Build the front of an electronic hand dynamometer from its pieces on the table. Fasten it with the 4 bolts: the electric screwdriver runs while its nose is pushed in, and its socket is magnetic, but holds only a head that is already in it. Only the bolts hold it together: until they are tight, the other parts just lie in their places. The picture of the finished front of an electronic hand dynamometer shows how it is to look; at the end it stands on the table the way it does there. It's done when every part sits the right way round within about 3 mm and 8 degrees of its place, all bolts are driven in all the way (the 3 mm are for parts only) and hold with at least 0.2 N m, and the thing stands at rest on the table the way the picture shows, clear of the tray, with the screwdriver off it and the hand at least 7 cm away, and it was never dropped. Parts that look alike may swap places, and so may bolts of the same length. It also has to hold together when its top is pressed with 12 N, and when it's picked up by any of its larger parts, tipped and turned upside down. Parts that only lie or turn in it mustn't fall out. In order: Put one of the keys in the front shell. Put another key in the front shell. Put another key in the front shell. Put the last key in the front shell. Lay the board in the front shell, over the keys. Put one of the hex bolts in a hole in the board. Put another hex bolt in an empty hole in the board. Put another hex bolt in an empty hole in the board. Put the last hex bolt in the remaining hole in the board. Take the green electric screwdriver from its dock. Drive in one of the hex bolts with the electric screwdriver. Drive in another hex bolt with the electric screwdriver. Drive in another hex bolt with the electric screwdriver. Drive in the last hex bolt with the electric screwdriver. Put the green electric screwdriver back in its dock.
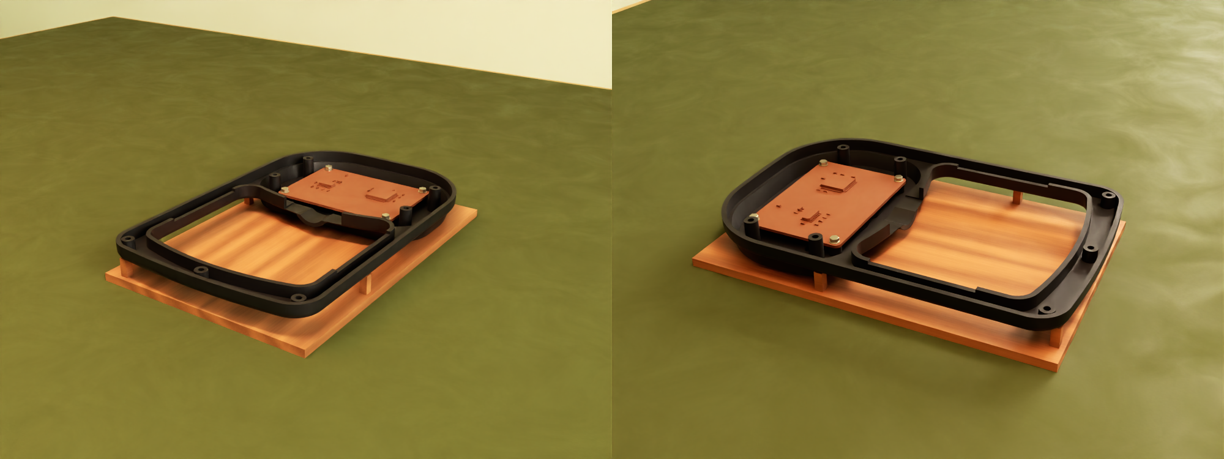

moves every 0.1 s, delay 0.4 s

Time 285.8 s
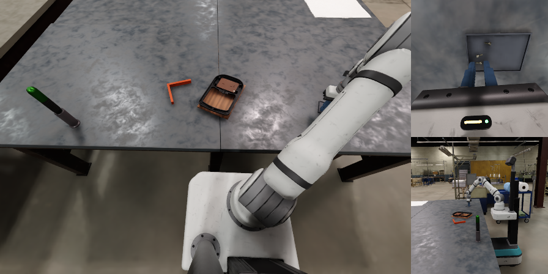C562 R648663373501600500595500469016e596548321

R500500500
hold
hold
hold
hold
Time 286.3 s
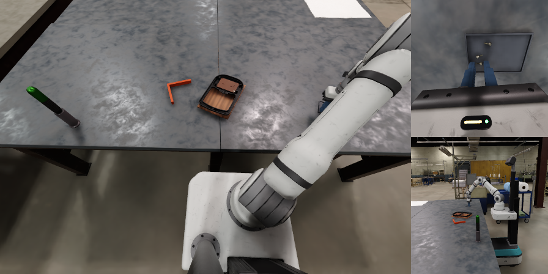C562 R648663374500600500595500469014e596548321

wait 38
R500496500
R500492500
R494484502500499500500
R486478504500497500500
R474479509500492500500
R462485513500487501500
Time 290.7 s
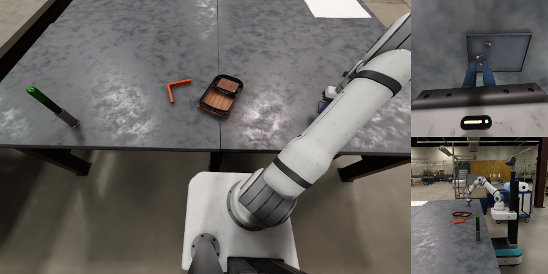C562 R648662374501600500595500469012e595547321

R454492516500484501500
R450496517500483500500
R450500517500483500500
R453503517500483500500
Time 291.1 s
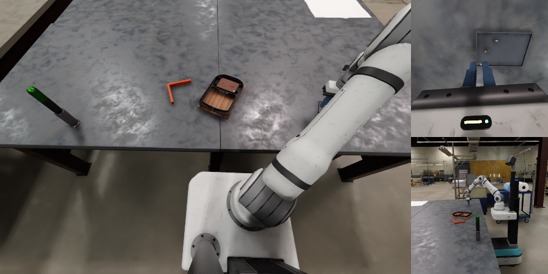C562 R641655376500600500597500477012e588541320

R458509515500485501500
R463513512500489501500
R472518508500494500500
R483519505
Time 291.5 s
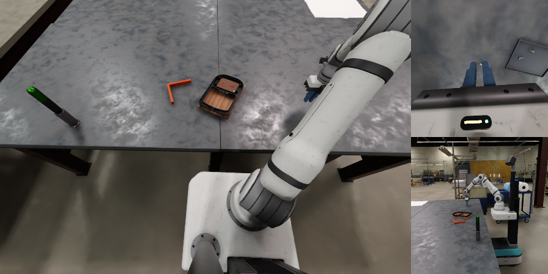C562 R620654383500600500600500501012e578537323

R492516502
R497510500500500501500
R499505500
R501502499
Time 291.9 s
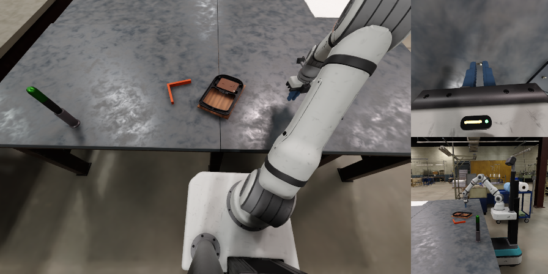C562 R607660388501600500599499515012e573539328

R501501499
R500501499
hold
hold
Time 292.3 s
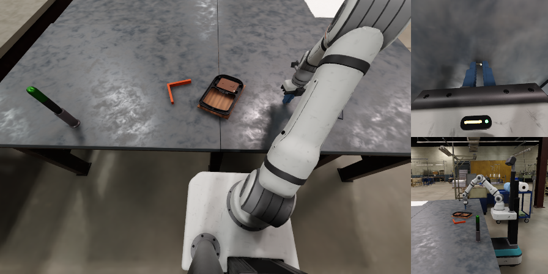C562 R605664388500600500599500515012e574540329

hold
hold
hold
hold
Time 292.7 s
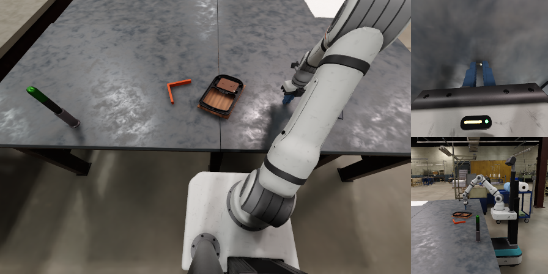C562 R605664388500600500599500515012e574540329

hold
hold
hold
R500500500500500500505
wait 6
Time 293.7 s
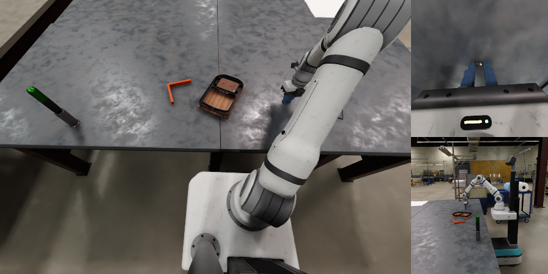C562 R605664388500600500599500515017e574540329

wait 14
R500499500
R500496500500498501500
R499493500500496502500
R500491500500490507500
R500491499499482513500
R501492500500475518500
R500493500502472520497
R500493500505472521507
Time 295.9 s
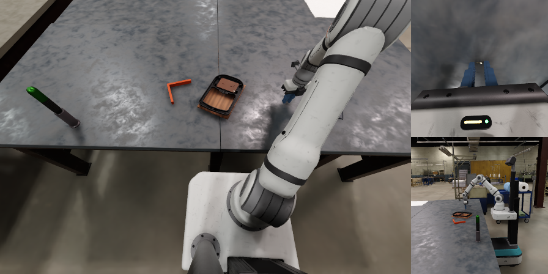C562 R605662388495600500597505522017e575540328

R500494500507472522500
R500494500509473522500
R500494500510474522500
R500493500512475522500
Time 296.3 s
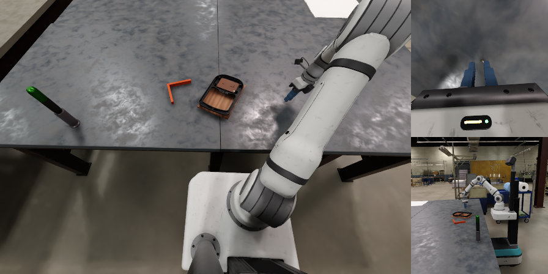C562 R605659388469595496578528557013e582545329

R501493500514476523500
R501494501516477523500
R500495502517479523500
R499498502518481523500
